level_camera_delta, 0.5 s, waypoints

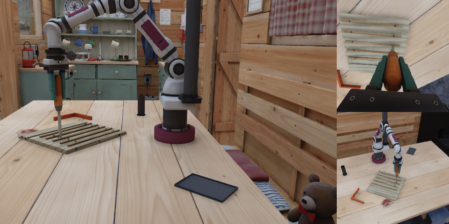R -406 204 1131, 1 100 0, -56 0 -83, 30. Camera 1149, 1 22 98, 100 -2 0

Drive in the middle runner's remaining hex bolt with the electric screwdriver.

R500504500500500500470
